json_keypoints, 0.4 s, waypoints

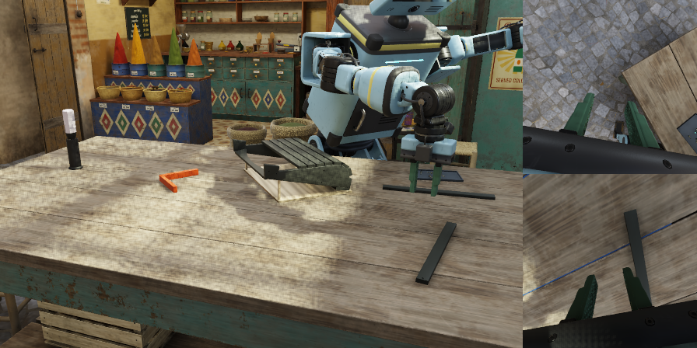R 667 -381 112, 0 -1 -100, 87 50 0, 37. L 486 370 254, 26 0 -97, 0 -100 0, 44. Base. Camera 1418 -1187 498, -85 43 -32, 45 89 -1
{"right": {"points": [666.3, -380.2, 232.5, 641.8, -395.3, 112.5, 691.6, -366.6, 112.5]}, "left": {"points": [454.7, 370.0, 370.3, 485.7, 337.7, 254.4, 485.4, 402.2, 254.3]}, "base": [0.0, 0.0, 0.000]}

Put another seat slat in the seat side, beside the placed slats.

{"right": {"points": [666.1, -380.4, 232.6, 641.6, -395.5, 112.6, 691.4, -366.8, 112.6]}, "left": {"points": [454.5, 369.8, 370.4, 485.6, 337.6, 254.4, 485.3, 402.0, 254.4]}, "base": [24.8, 30.8, 0.038]}
